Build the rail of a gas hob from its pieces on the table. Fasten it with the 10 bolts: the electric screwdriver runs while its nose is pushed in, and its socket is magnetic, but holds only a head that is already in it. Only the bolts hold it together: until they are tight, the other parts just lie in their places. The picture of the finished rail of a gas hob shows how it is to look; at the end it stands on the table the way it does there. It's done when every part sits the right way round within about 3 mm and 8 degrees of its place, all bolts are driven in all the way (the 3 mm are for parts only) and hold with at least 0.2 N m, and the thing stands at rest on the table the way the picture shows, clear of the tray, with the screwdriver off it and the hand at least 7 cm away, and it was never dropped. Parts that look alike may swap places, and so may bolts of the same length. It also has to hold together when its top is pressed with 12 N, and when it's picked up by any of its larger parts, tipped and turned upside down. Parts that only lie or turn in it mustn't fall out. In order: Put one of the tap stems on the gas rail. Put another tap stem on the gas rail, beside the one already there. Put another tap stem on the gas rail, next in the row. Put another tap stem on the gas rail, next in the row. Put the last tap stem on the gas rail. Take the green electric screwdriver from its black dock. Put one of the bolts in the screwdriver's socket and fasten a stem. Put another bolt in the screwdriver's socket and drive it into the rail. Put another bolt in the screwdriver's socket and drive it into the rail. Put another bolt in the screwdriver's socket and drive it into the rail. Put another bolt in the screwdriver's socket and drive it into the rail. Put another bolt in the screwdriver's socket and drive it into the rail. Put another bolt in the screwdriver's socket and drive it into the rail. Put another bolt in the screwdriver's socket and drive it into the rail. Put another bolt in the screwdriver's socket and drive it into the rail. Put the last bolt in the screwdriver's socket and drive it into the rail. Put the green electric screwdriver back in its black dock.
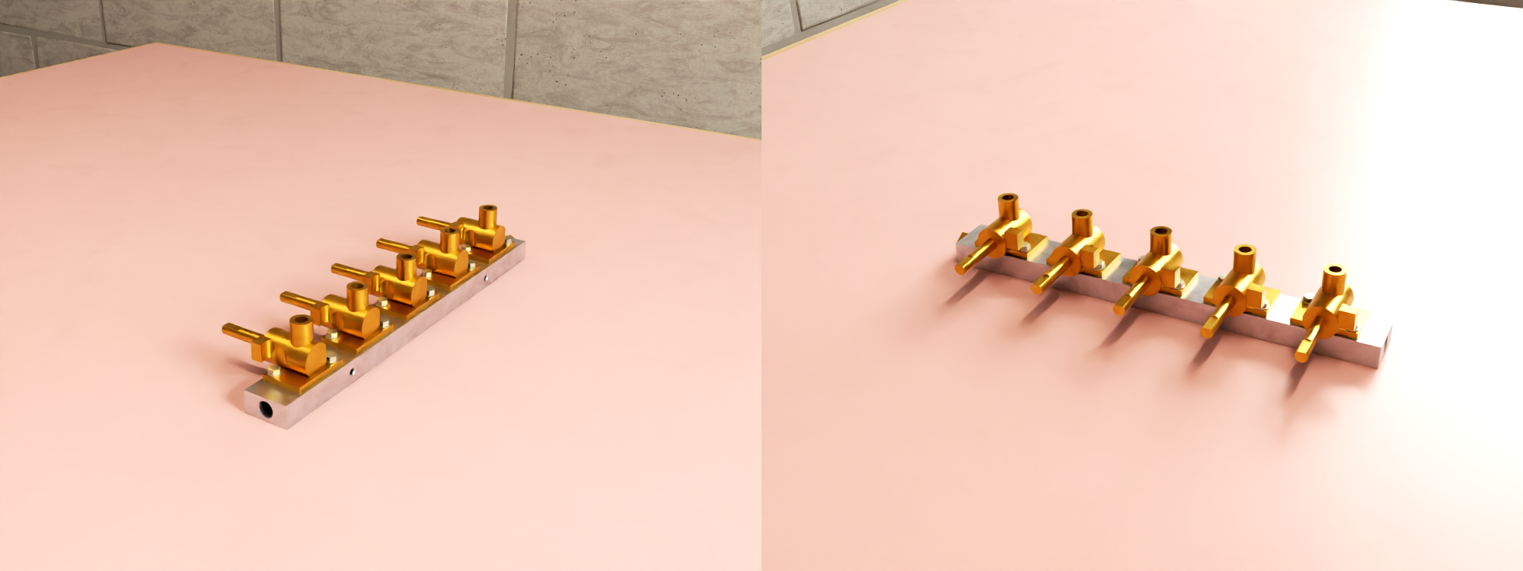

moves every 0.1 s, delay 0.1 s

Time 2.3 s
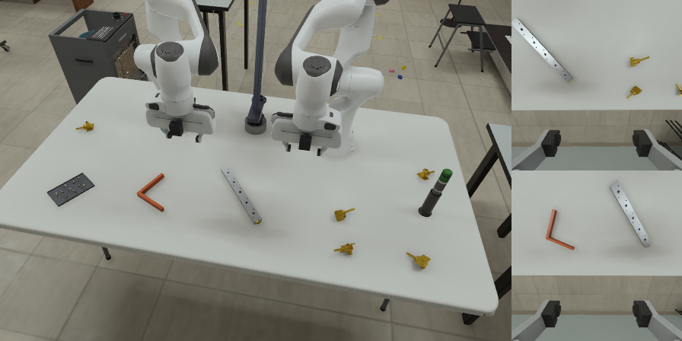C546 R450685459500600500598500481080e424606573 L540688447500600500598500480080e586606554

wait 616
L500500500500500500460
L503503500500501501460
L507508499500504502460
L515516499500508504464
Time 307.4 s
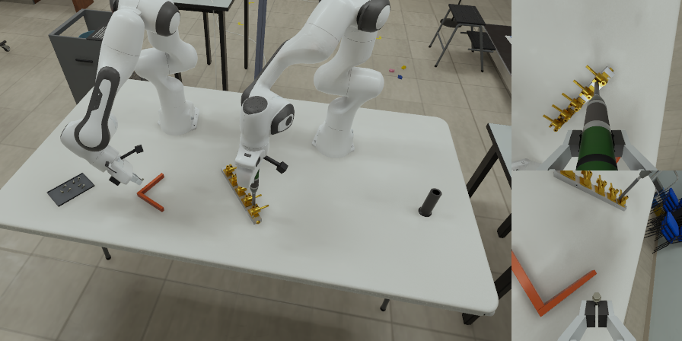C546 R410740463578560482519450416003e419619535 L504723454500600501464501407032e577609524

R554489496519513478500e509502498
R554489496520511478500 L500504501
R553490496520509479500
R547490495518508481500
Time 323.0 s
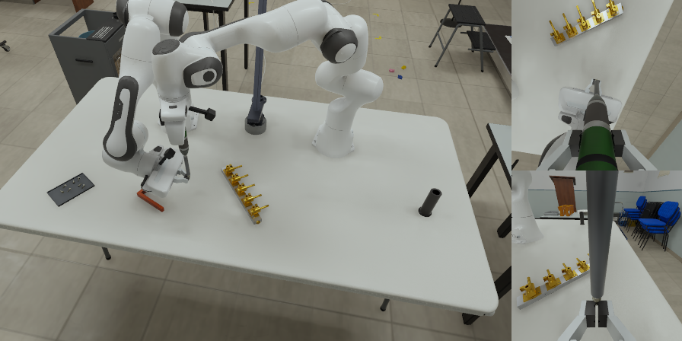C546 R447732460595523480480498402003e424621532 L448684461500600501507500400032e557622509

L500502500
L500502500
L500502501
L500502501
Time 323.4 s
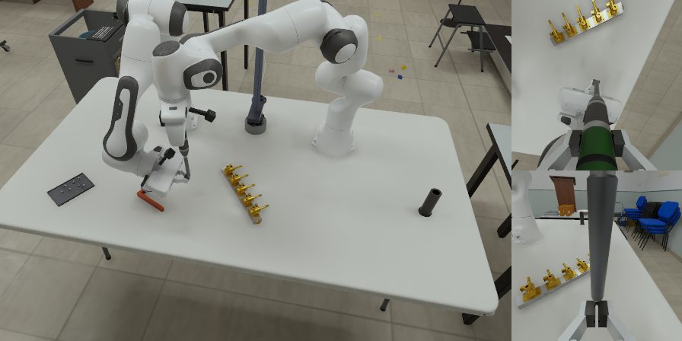C546 R447732460595523480480498402003e424621532 L448686461500600501507501400032e557622509

L500501500
L500500500
hold
hold
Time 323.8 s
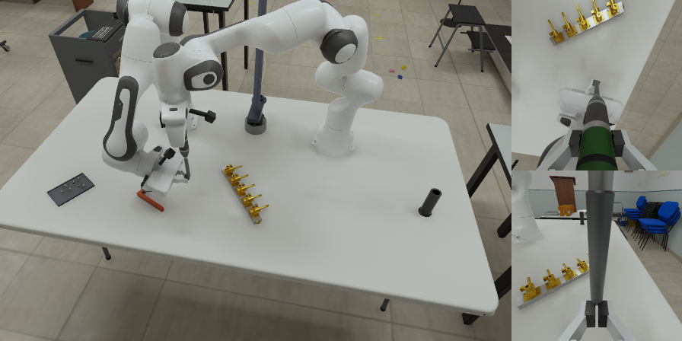C546 R447732460595523480480498402003e424621532 L448687461500600500507500400032e557622509

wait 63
R500500500500500500515
R500500500500500500509
hold
hold
hold
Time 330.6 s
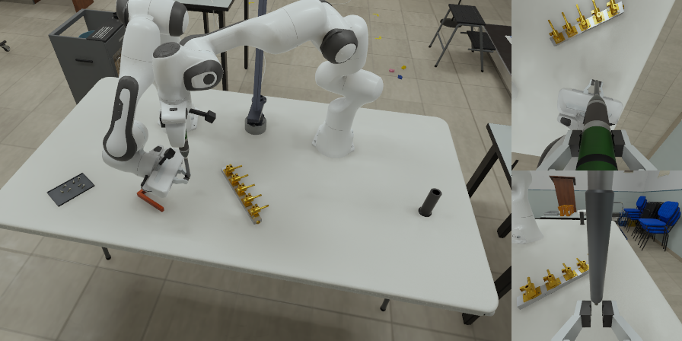C546 R447732460595523480480498402012e424621532 L448686461500600501507500400032e557622509

hold
R498500500
R493500501
R484500503
R471501506502500502500
R459504509504500506500e492499501 L501500500
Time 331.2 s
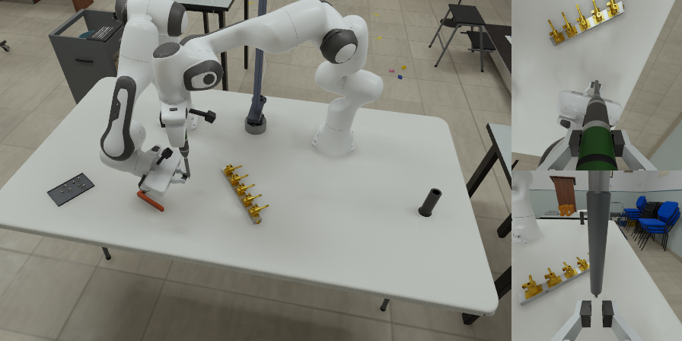C546 R444732461595523480480498402012e423621532 L448686461500600501507501400032e557622509

R450506511506501510500 L506501499
R448509513508501514500 L514503499
R445511513510502516500 L525506498
R446511513510502518500 L534509498
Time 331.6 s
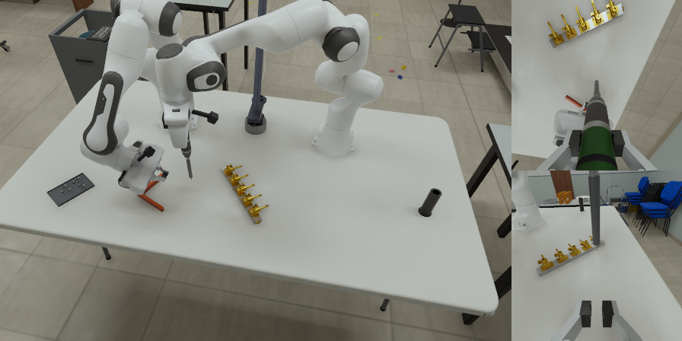C546 R424734465591537482479504402012e419619534 L451687461500600500507500400032e559621510

R446512514510503519500e497495507 L543512497
R446512514511503520500 L547513497
R446513514511504520500 L549514497
R445512513510504520500 L549514498
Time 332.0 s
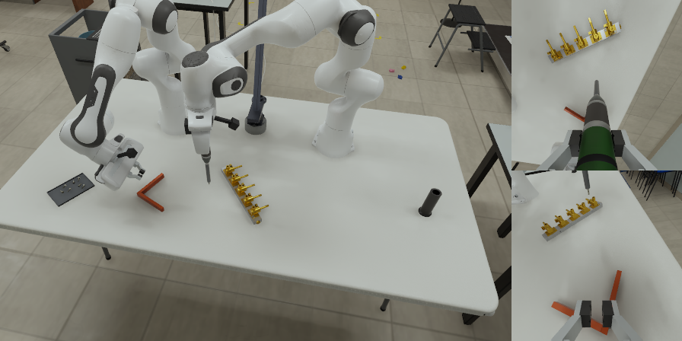C546 R401739471577562486472512405012e416618536 L468693460500600500506500400032e569613519

R445512513510504520500e503503496 L549515498
R444512513509505521500 L547518497
R444512514509505521500 L541524497
R444511515508506521500e508509487 L533529498
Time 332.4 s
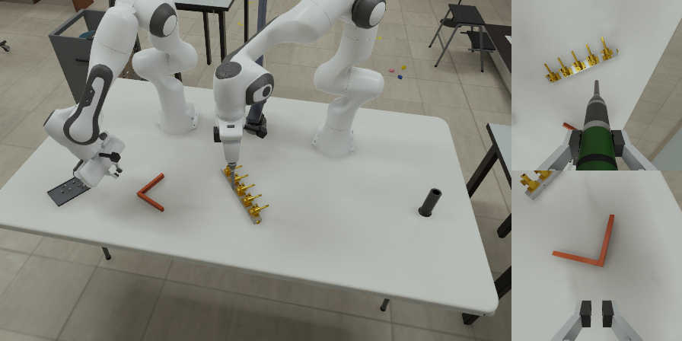C546 R378744477556583491462516409012e417619535 L488700459500600501506501400032e576608530

R444511514508506521500 L519531500
R444511513507506521500 L507529501
R444511513507506521500 L501522501
R444511514507506521500 L500513500
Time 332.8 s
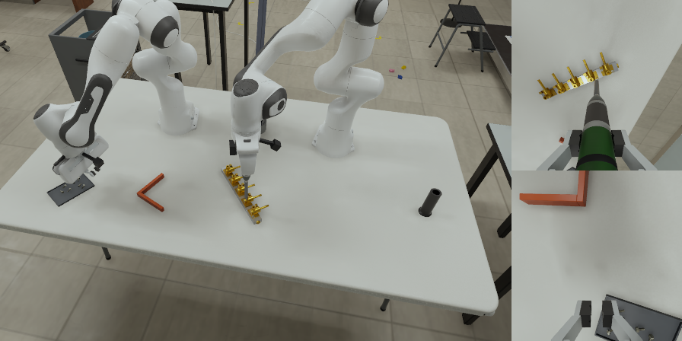C546 R351750483526597499448513416012e420626526 L498714458500600501507501400032e576609528

R445513513506506521500e506528472 L500505500
R450517512505506519500
R463523509503504515500
R476526507502503510500
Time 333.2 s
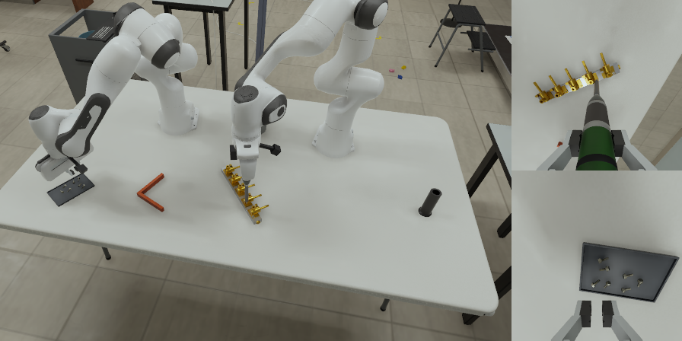C546 R329756489499600506439504421012e420637515 L498717458500600501506500400032e576609527

R489523503
R496517501
R500508500
hold
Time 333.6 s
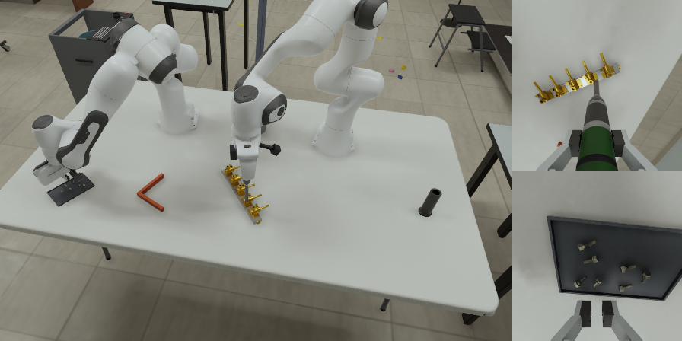C546 R325764490493599507437502422012e417643511 L498717458500600501506501400032e576609527

hold
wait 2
L499499500
hold
hold
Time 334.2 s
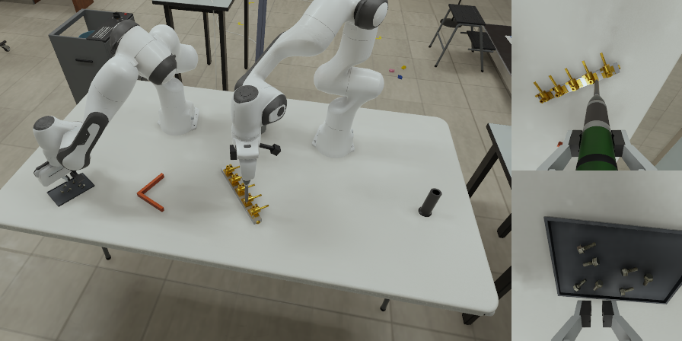C546 R325764490493599507437501422012e417643511 L498716458500600501507501400032e576609527

hold
hold
hold
hold
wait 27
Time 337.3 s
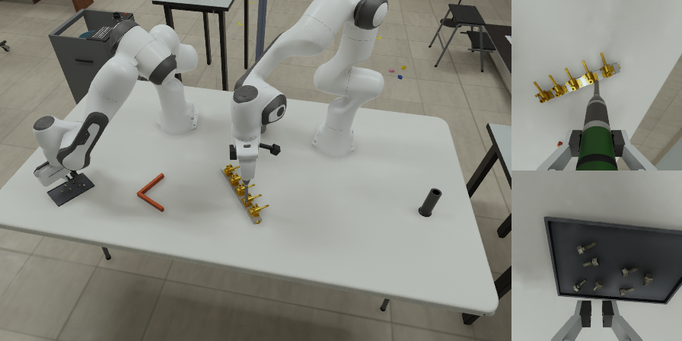C546 R325764490493599507437501422012e417643511 L497716458500600501507501400032e576609527

hold
hold
hold
hold
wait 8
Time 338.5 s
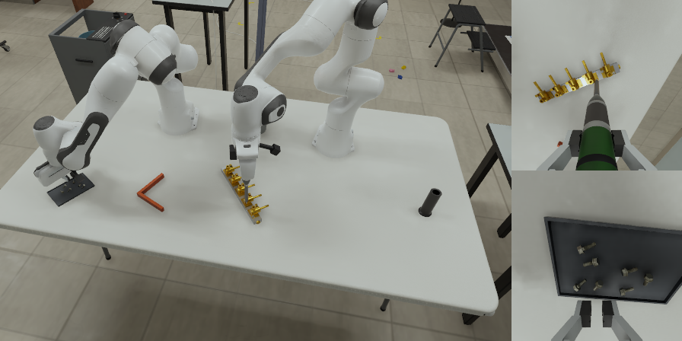C546 R325764490493599507437501422012e417643511 L497716458500600501507501400032e576609527

hold
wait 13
R500501500500501501500 L500500500
R500504500499504501500 L500501499
R501507501499507500500 L500502499
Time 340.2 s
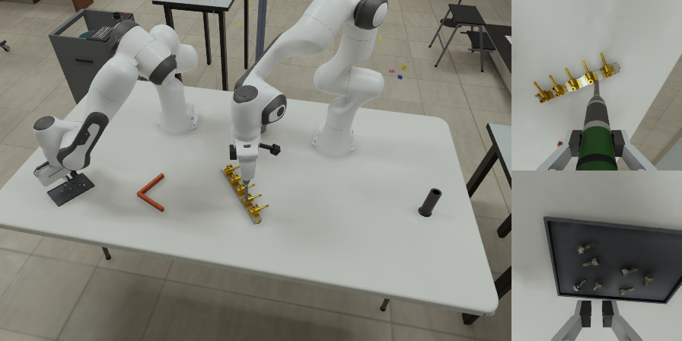C546 R325765490492599507436501423012e418643511 L497717458500600501507501400032e576609527

R500508501 L500503499
R501507500500502500500 L500503499
R500505500 L500503500
R500503500 L500502500
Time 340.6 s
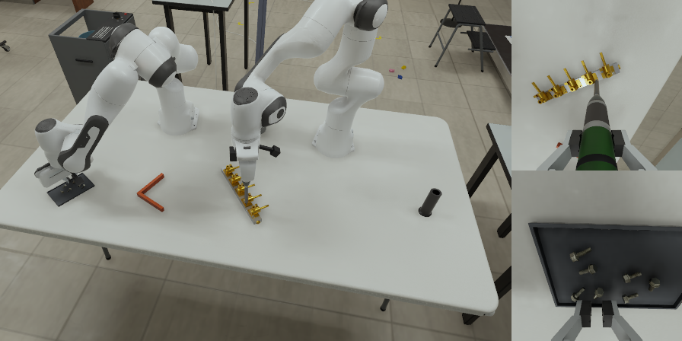C546 R325768490493600507432500427012e417645509 L497718458500600501507501400032e576609526

R500502500 L500502500
L500502500
R500501500 L500502500
R500501500500500500488 L499501500
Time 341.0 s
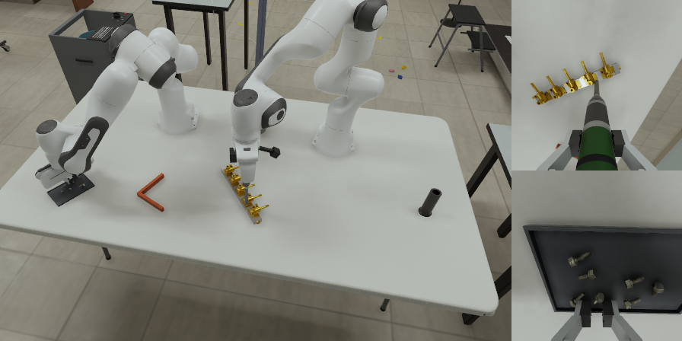C546 R326769490493599507432500427012e417645509 L497719458500600501507501400032e575609525

L500501500
hold
L500500500
hold
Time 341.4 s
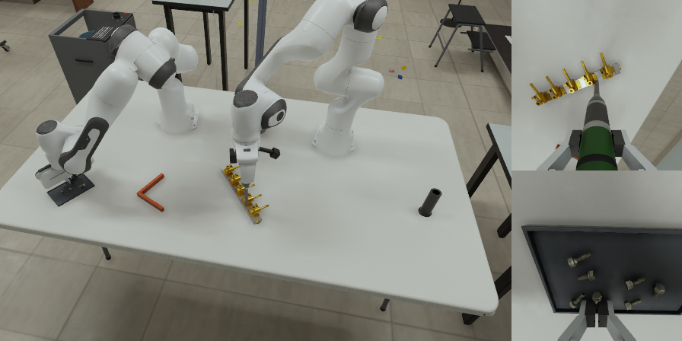C546 R326769490493599507432500427003e417646509 L497720458500600501506501400032e575610525

hold
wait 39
R500499500
R500495500 L500501500
R501488500 L500503500
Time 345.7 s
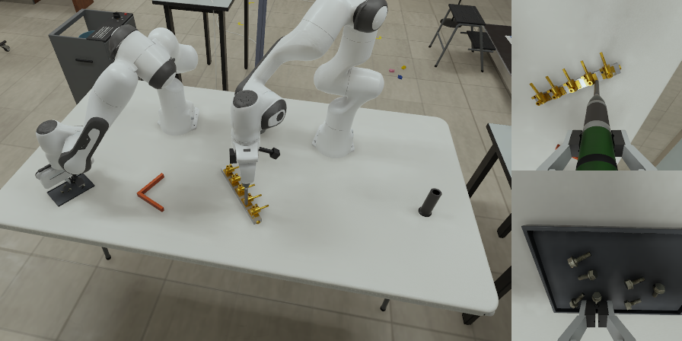C546 R326769490493599507432500427003e417645509 L497720458500600501507501400032e575610524

R505480499500499499500e509487508 L500504500
R512474496499498496500 L500504500
R527474493498497491500 L500504500
R540478490497495487500 L501505500
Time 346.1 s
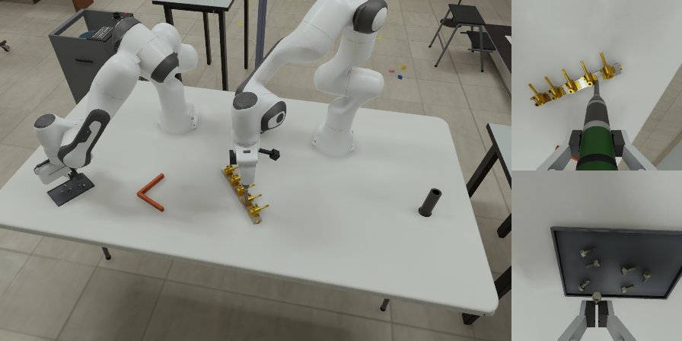C546 R328761490495600506433501426003e420640513 L497722458501600501507501400032e575610523

R549484488497494485500e507474523 L501504500
R551489488496494484500
R552491487495494483500
R553490487495493483500 L501504501
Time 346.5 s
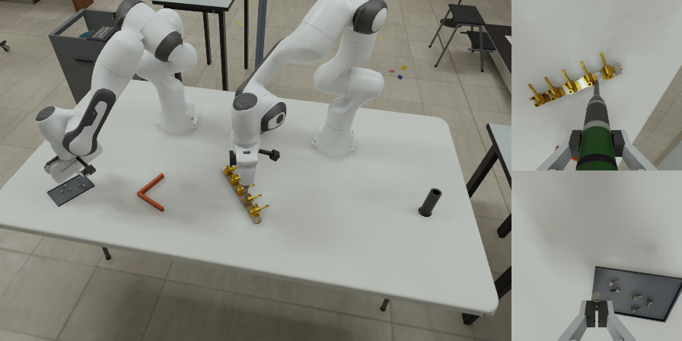C546 R347754485514599501440510421003e422628523 L497722458500600501506501400032e575610523

R553490486495493483500e497484520
R552489486494494483500
R552489487493494483500
R552489486493494484500
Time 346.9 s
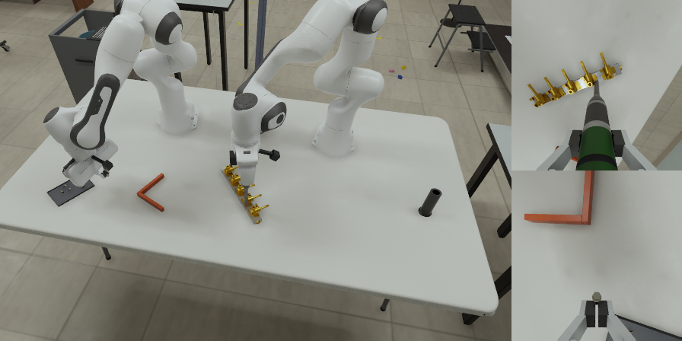C546 R371749479540591495452517414003e420619534 L497722458500600501506501400032e575610523

R553490486493495484500e498493511
R553489487492495484500 L500504500
R552488487491495484500
R551488487491495484500
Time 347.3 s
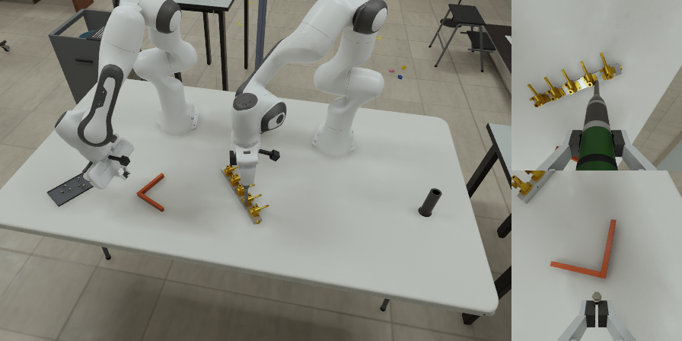C546 R391745474558581491462517409003e419617538 L497722458501600501506501400032e575610523

R552489487492495484500
R552489487491496484500
R551489487491496484500e507502496 L501504501
R551488487491497484500
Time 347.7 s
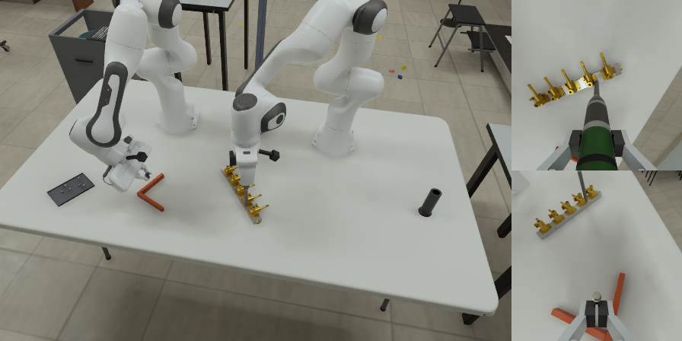C546 R415739468577562486473512405003e420616539 L497723458501600501506501400032e575610523

R552489487490497484500
R551489487490497484500
R546491488491498486500
R539492489492499488500
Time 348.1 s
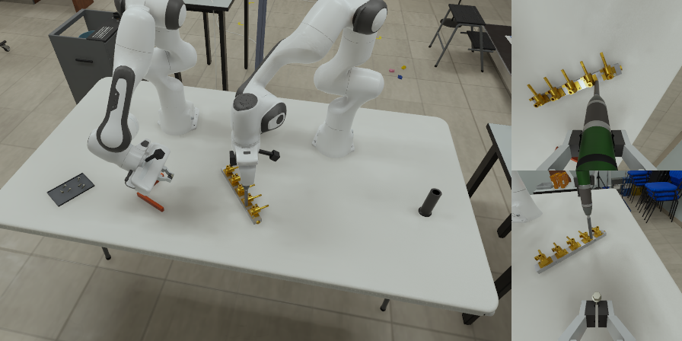C546 R437735463589541483480504402003e423618536 L497723458500600501506501400032e575610523

R528494492494499491500 L500504500
R517496496496500494500
R507498498
hold
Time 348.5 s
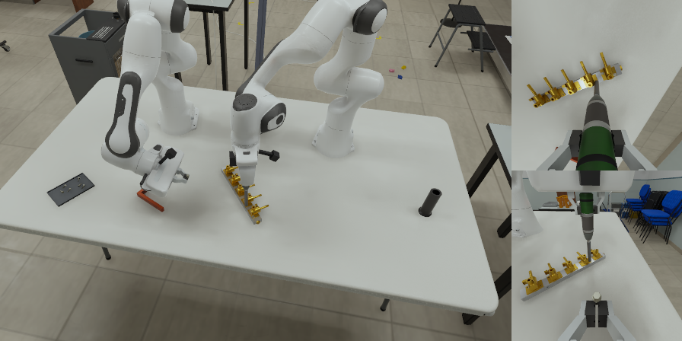C546 R447732460593530481481499402003e425619535 L497723458501600501506501400032e575610523

R500501500
hold
hold
L500504500
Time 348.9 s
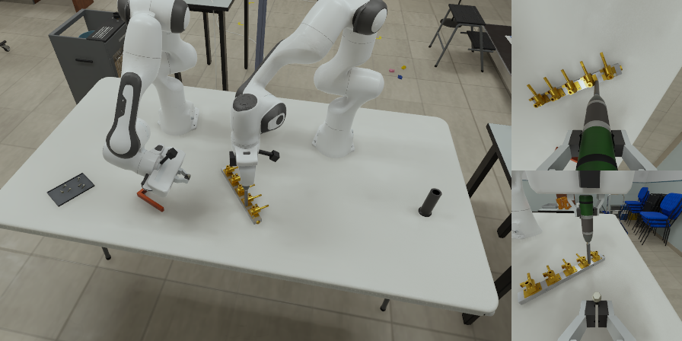C546 R447733460594530481480498402003e425619535 L497723458501600501506501400032e575610523

hold
hold
hold
L501504501
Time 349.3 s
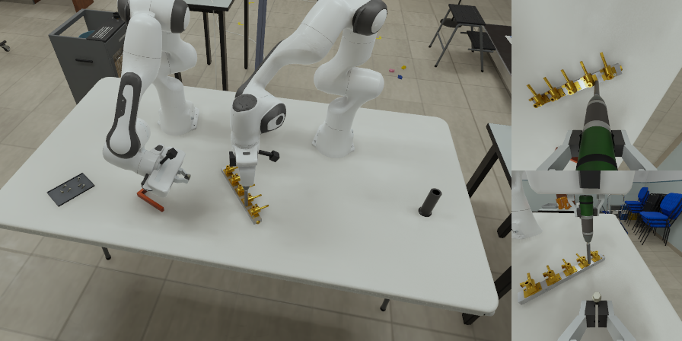C546 R447733460594530481480498402003e425619535 L497723458501600501506501400032e575610522

hold
hold
hold
hold
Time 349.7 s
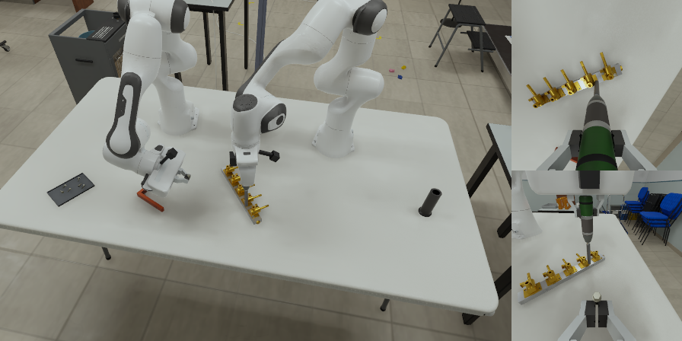C546 R447733460594530481480498402003e425619535 L497723458500600501507501400032e575610522

hold
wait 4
L500503500
L500500500
L500497500
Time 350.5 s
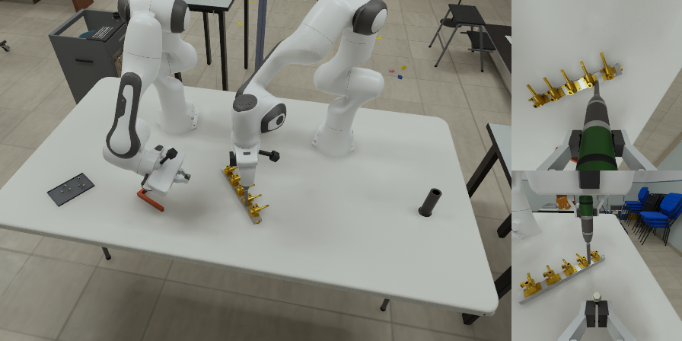C546 R447733460594530481480498402003e425619535 L497723458501600501506501400032e575610522

L500493500
L500489500
L500484500
L501482500
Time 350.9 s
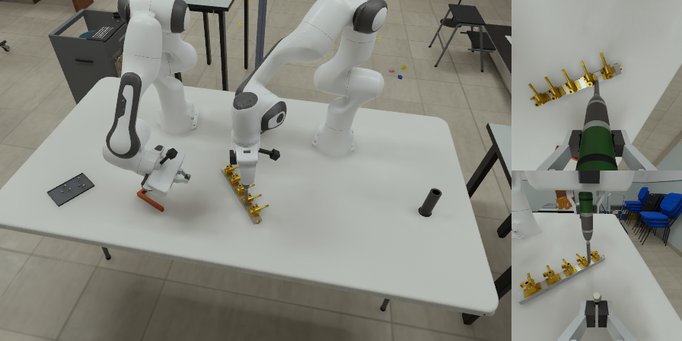C546 R447733460594530481480498402003e425619535 L497721458500600501507501400032e575610524

L500482500
L500483500
L500486500
L500488500
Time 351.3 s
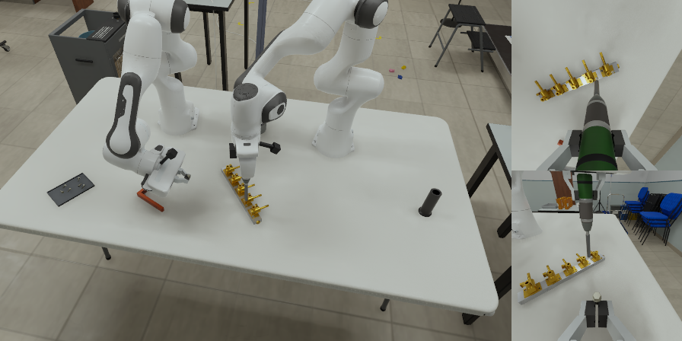C546 R447733460594530481480498402003e425619534 L497714458500600501507501400032e576608529

L500492500
L500494500
hold
hold
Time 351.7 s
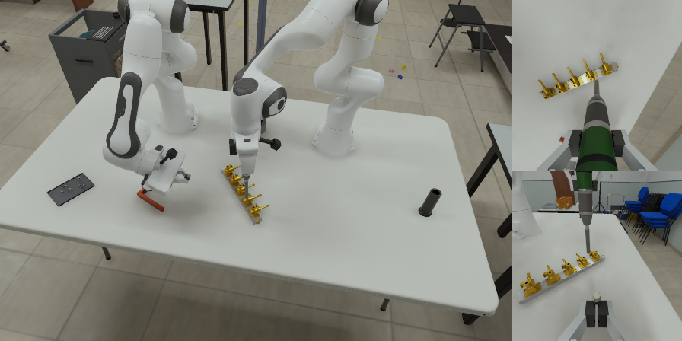C546 R447733460594530481480498402003e425619535 L498710458500600501506501400032e577608531

hold
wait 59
L500496500
L500490500
L493483500
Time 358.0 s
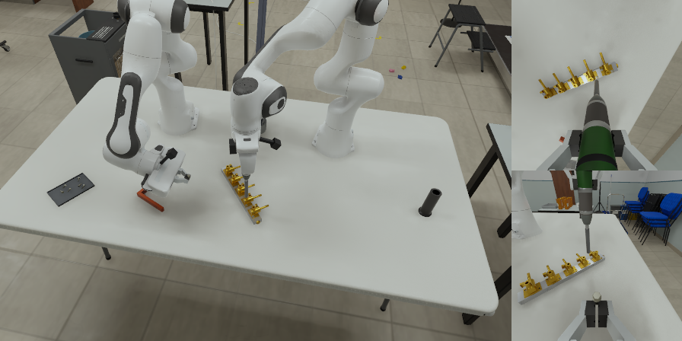C546 R447733460594530481480498402003e425619535 L498710458500600501506501400032e577608531

L483478500500499500500
L472475502500498500500
L463473503500497500500
L457473504500497500500
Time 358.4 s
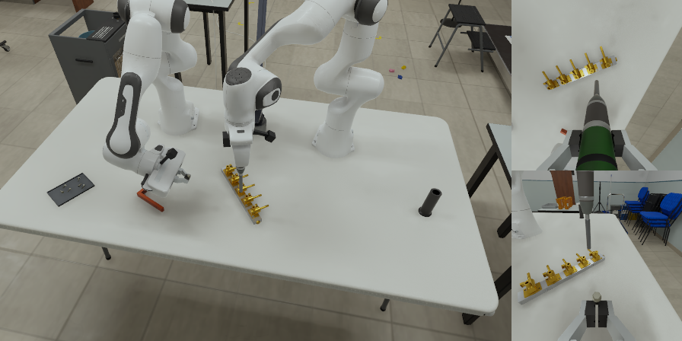C546 R447733460594530481480498402003e425619535 L491701458500600501508500400032e576608531

L455473503500497500500
L454473503500497500500
L453473503500497500500
L454474503500497501500
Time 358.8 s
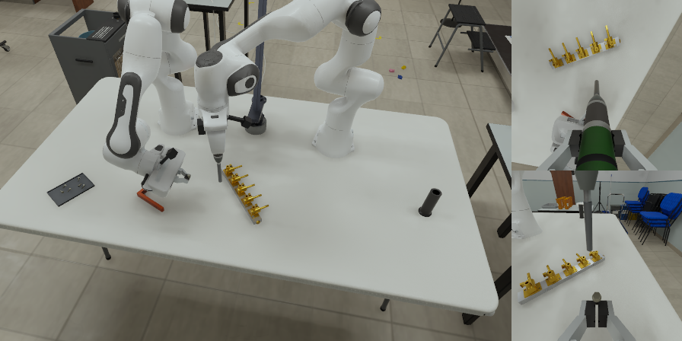C546 R447733460593530481480498402003e425619535 L472690460501600500513500401032e571611522

L455477503500497501500
L460485503500498501500
L468495502500498500500e480518481
L480504501
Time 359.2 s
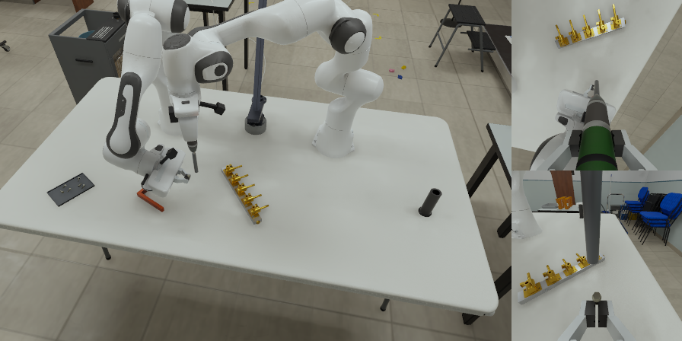C546 R447733460593530481480498402003e425619535 L453680461500600500518500402032e561618513

L491509501
L497508500
hold
R500499500
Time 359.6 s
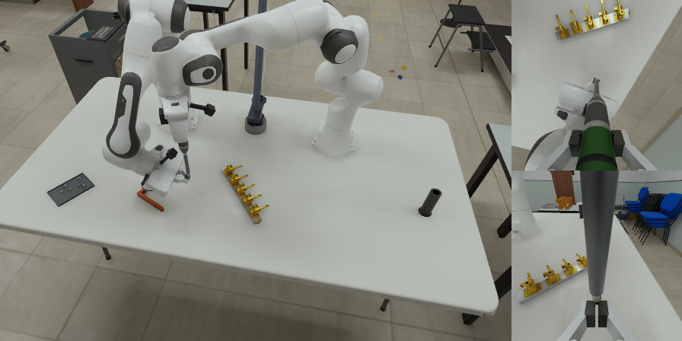C546 R447733460594530481480498402003e425619535 L448683461501600500519500402032e557622509

hold
hold
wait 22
L500500500
hold
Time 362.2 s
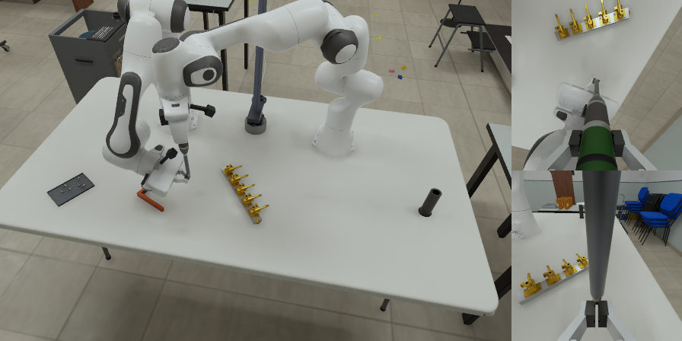C546 R447732460594530481480498402003e425619535 L448683461500600500519500402032e558622509

L501501500
L500502500
L500502500
L500502501
